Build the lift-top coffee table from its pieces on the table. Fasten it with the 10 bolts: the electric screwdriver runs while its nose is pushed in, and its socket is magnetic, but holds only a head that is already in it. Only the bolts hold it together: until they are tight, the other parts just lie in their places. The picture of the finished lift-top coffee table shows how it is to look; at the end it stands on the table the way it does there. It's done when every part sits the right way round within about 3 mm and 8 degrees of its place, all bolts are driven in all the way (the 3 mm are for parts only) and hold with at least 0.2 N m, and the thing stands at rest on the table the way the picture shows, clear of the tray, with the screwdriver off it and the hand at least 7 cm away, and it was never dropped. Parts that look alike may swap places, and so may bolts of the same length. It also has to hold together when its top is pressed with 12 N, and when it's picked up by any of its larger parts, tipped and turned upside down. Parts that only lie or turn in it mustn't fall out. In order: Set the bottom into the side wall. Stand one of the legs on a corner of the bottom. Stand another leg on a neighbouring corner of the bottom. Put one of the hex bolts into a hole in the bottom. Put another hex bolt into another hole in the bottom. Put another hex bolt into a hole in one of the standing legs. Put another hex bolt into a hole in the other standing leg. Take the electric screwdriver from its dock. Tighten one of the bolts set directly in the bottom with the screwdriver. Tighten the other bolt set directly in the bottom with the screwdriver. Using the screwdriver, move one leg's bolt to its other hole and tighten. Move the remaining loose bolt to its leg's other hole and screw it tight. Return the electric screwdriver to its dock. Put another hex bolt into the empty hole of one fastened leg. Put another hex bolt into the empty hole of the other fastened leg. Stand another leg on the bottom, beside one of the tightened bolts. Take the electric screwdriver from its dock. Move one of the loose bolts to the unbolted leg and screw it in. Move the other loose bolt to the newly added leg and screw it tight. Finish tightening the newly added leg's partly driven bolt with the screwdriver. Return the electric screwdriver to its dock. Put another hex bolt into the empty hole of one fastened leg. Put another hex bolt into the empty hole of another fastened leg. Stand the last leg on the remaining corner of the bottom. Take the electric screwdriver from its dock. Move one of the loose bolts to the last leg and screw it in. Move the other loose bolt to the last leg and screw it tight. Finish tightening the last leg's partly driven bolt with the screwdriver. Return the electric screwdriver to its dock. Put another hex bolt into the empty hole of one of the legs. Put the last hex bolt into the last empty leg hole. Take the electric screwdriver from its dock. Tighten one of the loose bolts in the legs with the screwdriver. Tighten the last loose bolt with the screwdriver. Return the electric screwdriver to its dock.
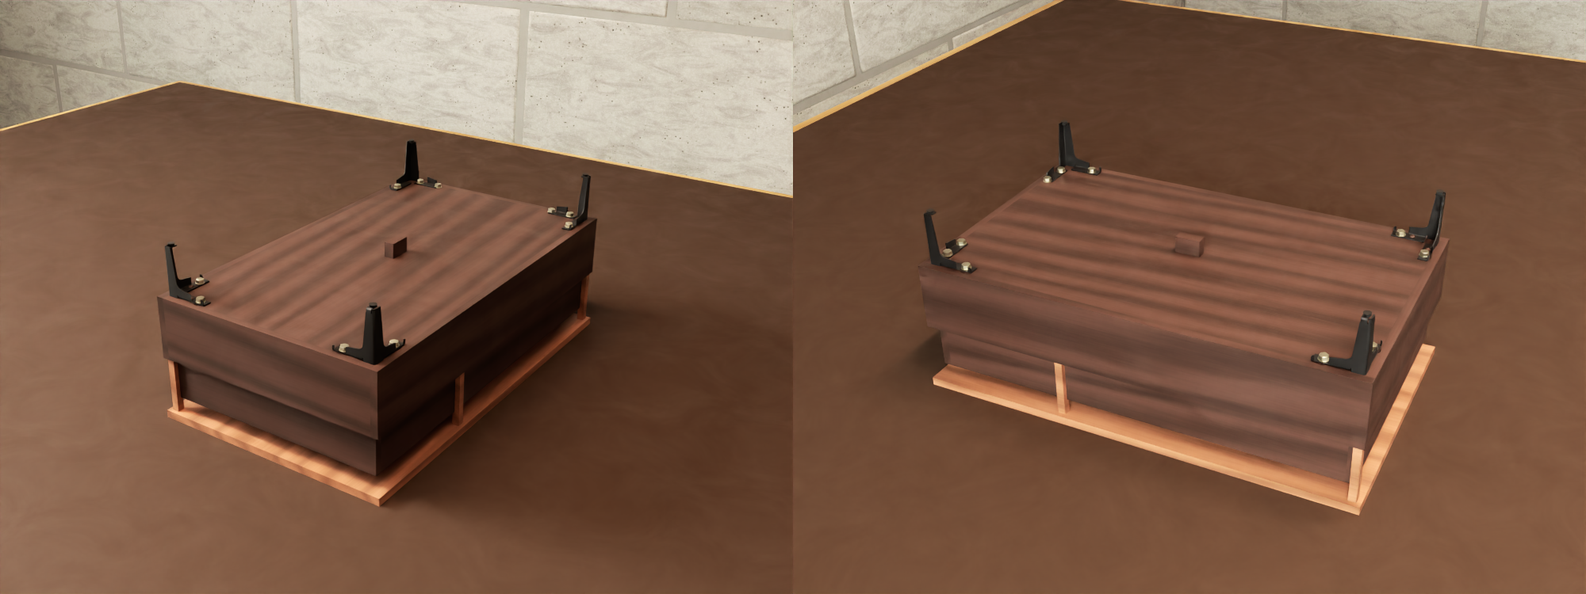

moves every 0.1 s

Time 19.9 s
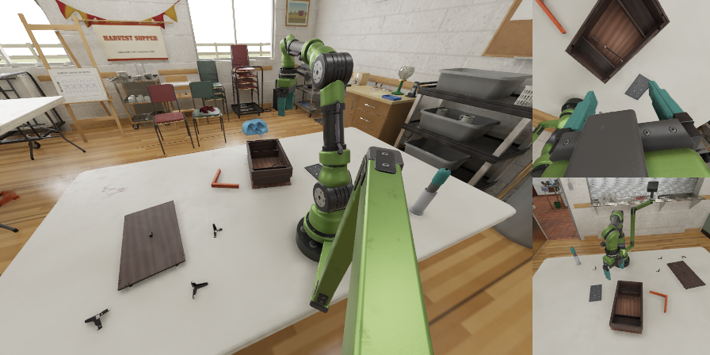C537 R525562449500600499542501591094e542515374

hold
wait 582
R495502497500498500493
R486506491499492501500
R475510485499486501488
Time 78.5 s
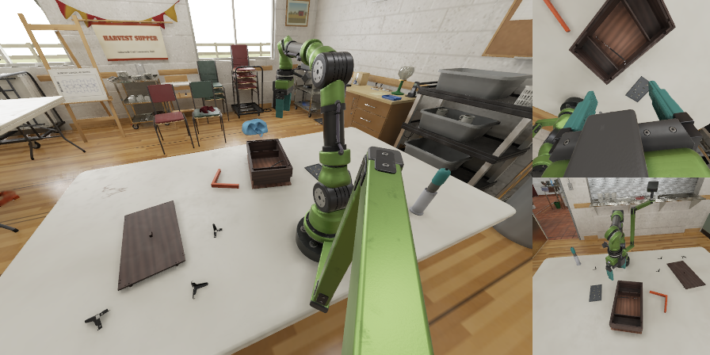C537 R521564447499600499534502594094e542515373

R467514481499482501500
R462517478498480502500
R460517475498479502500
R459517474499478502488
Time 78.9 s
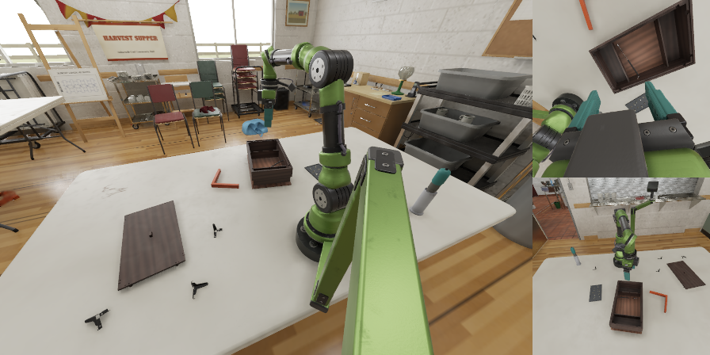C537 R504571437498600496504504600075e540514369

R458517473499478502500
R459518472499479501500
R460518472499479501500
R461518471499479501488
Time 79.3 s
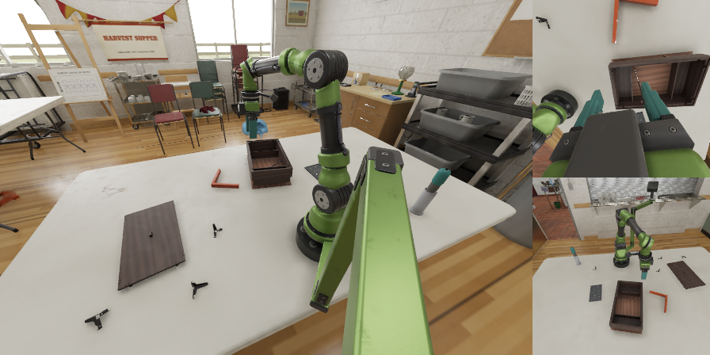C537 R487579425498600494472505596063e537514367

R462516470499479501500
R462516470499479502496
R464517469499479502500
R464517468500479501492
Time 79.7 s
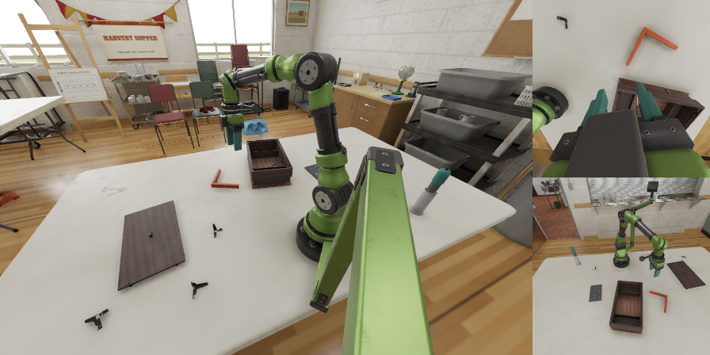C537 R472585413498600492447506585054e532515368

R464517468500479501500
R464516467500479501495
R464516466500479501500
R465517465500479501493
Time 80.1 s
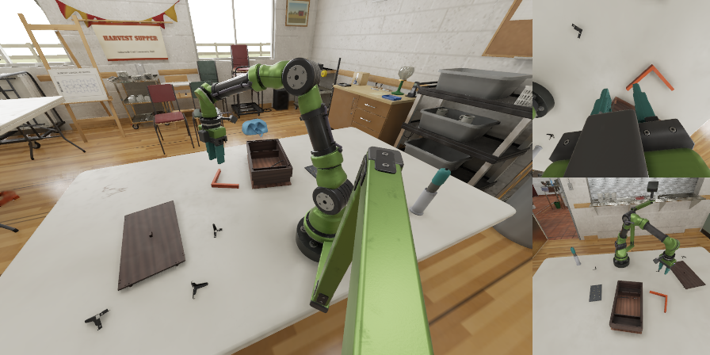C537 R456592399500600492423505563041e524518369

R467517464501480501500
R468517463501480501500
R468516463501479501500
R468516463501479501496
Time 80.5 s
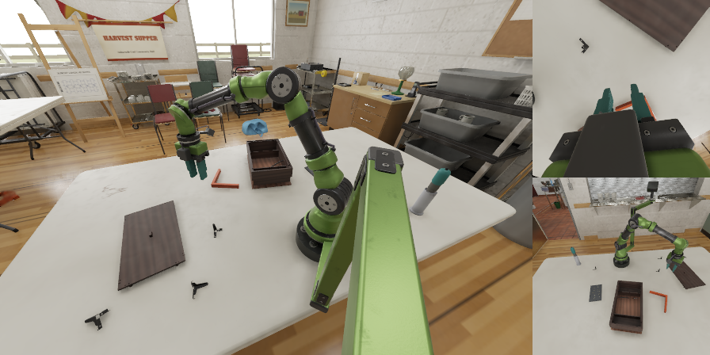C537 R440601381502600494406504533030e515522369

R469516462501479501500
R470516462501479501500
R470516461501479502500
R471517460501479502500
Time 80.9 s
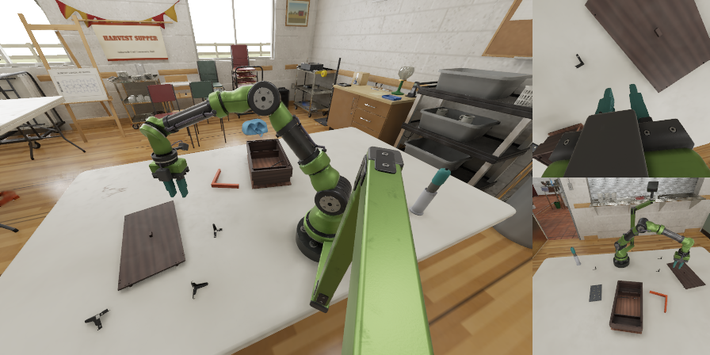C537 R429607366502600495400502506030e503529366

R472517460501479501500
R472516460501479501500
R473515459501479502500
R475515459502479502500
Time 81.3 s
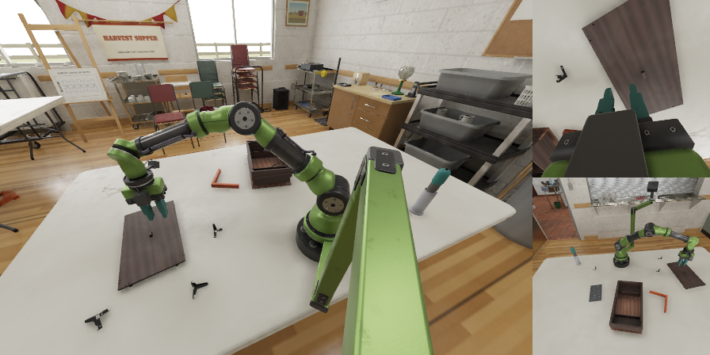C537 R415615347502600498405501470030e491539360

R478516462502480501500
R484518470501484501500
R491521484501491501500
R496518494500496501500
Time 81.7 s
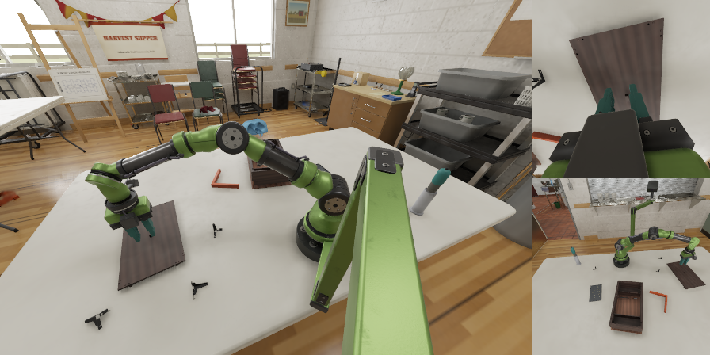C537 R410623336501600501412501452030e484548353

R498510499
hold
hold
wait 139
R500500501500500500495
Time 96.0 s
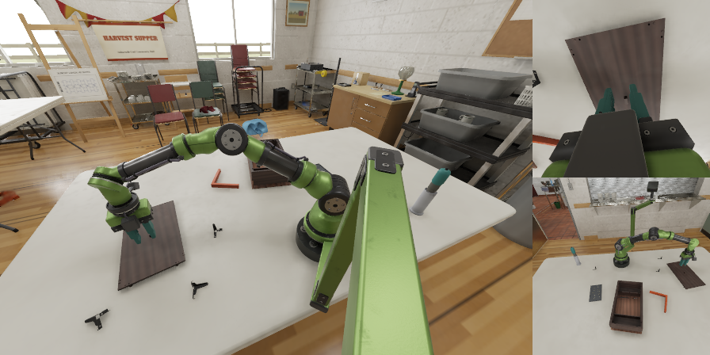C537 R409624336501600500413501451030e483549353

R496504507
R492508514500500500488
R489511519
R488513520500500501489
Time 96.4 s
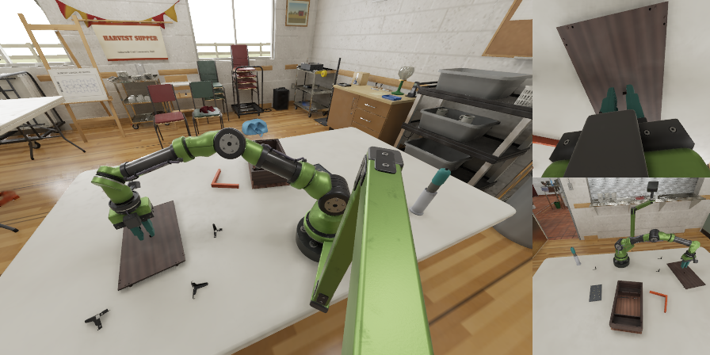C537 R406627341501600500413501451018e481553354

R489516518
R490518515
R494517509
R498515503
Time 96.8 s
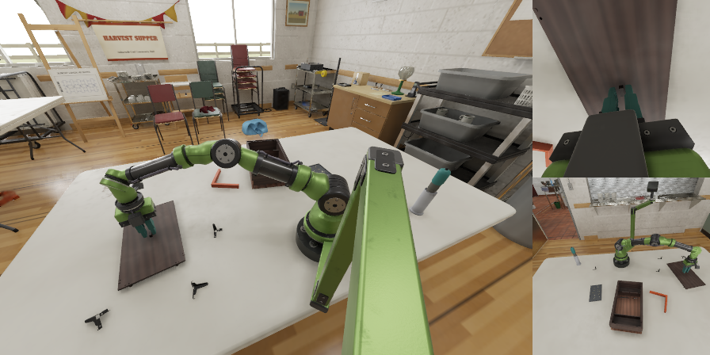C537 R403634347500600500413500451016e478560356

R500509501
R500503500500500500484
hold
hold
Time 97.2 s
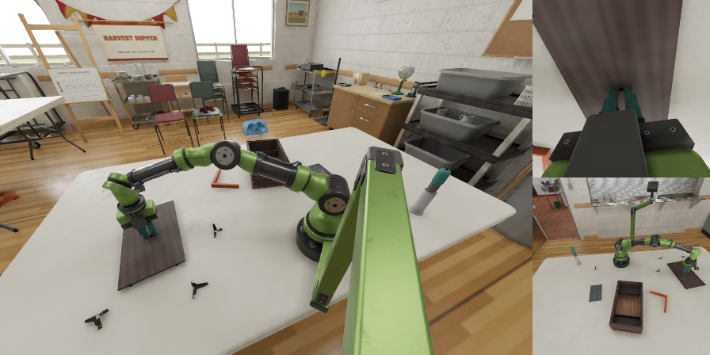C537 R402637347500600500413500451016e478561356

R500500500
hold
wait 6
Re500497495
hold
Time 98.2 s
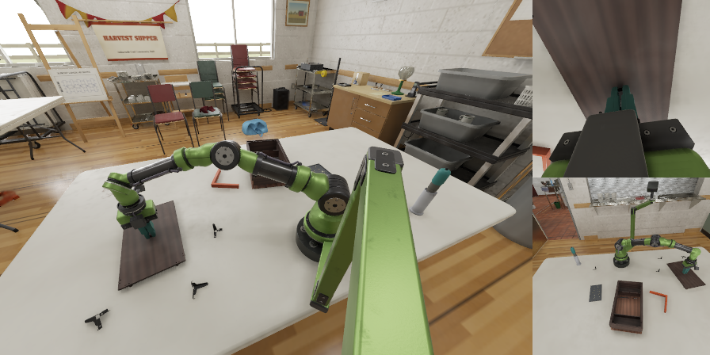C537 R402637347500600500413500452007e478561355

hold
hold
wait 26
R500493500
R501481500
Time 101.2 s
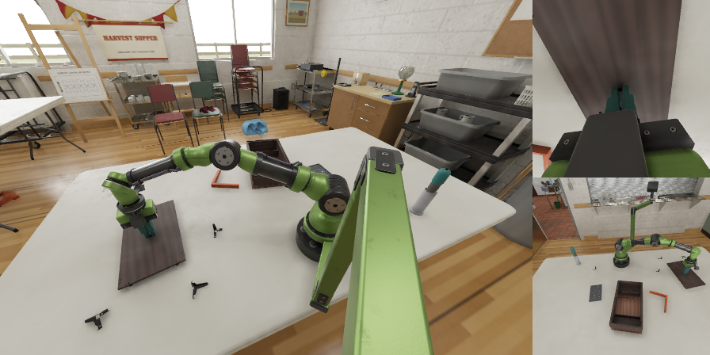C537 R403635347500600500413500451007e478560354

R501470502500501500500
R501465504500503500500
R502464511500508500500
R504463520499515500500
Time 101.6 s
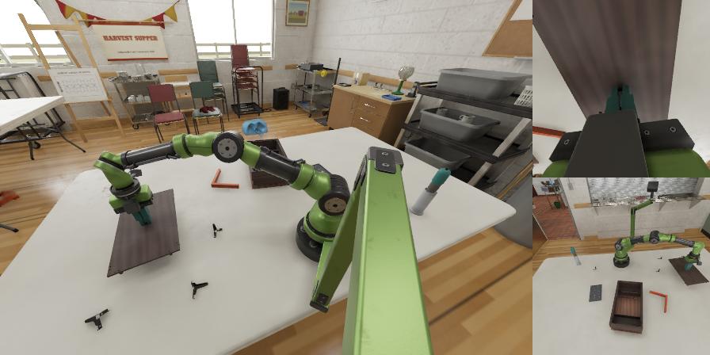C537 R403620351500600500409500459007e481554354

R506463528499521500500
R508465532499523500500
R510467533499524500500
R512469534499525500500
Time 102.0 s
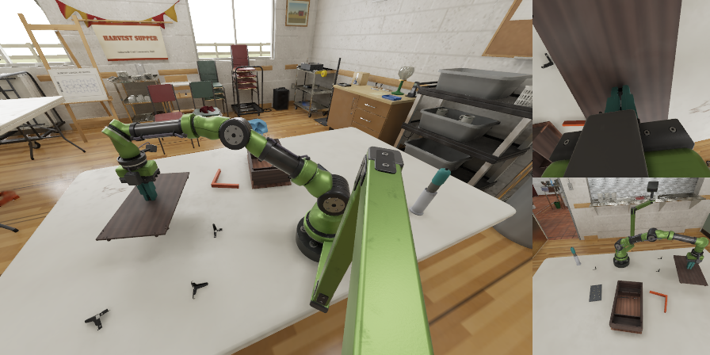C537 R407607363499600498401499489007e485547359

R513471534499525499500
R513474534499525499500
R513476533499525500500
R514479532499525500500
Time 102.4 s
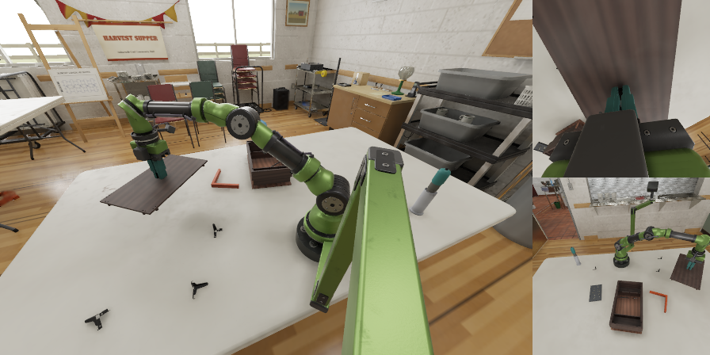C537 R412595377499600497404500527007e490543364

R516482531499525499500
R517484531499525499500
R518485530499524499500
R519486530500524499500
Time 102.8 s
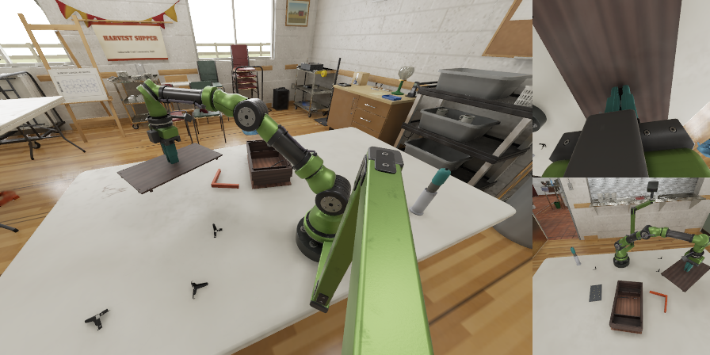C537 R420588391499600496420502560007e494539369

R519487529500525500500
R520488528500525500500
R521489526499524499500
R523490525499524499500
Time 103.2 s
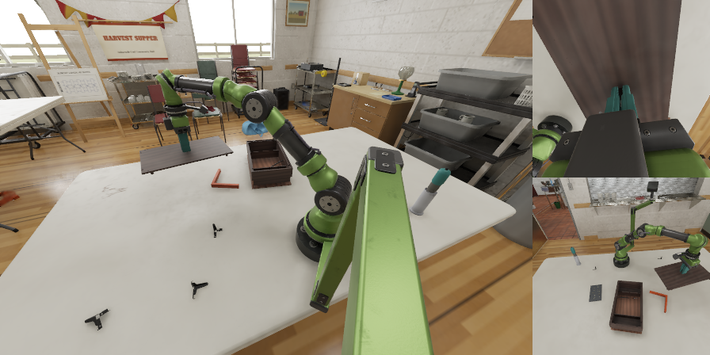C537 R430583404498600496452503588007e500535372

R523492524500525499500
R523493523500525499500
R524495522499525499500
R525496522499524500500
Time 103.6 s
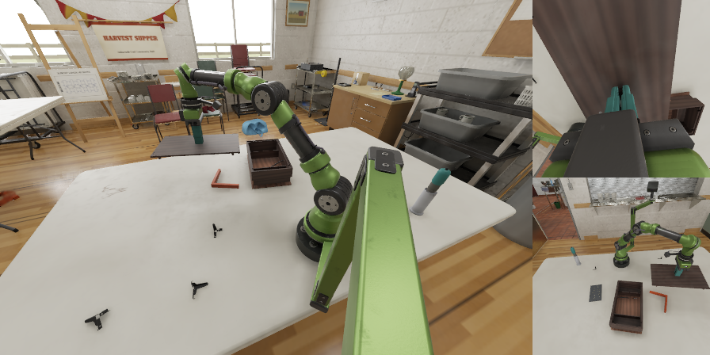C537 R440580414497600496488504599007e506530374

R526499521500524499500
R526500519500525499500
R526503517500525499500
R527504518500525499500
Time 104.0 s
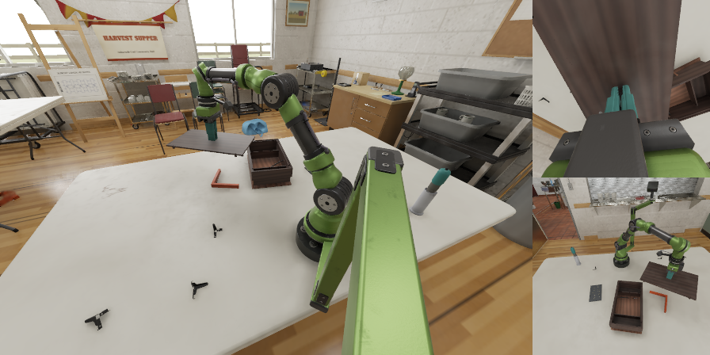C537 R451581422497600497526504597007e512526374

R527506517500525499500
R528507516500525499500
R528509514500524499500
R528511514500524499500
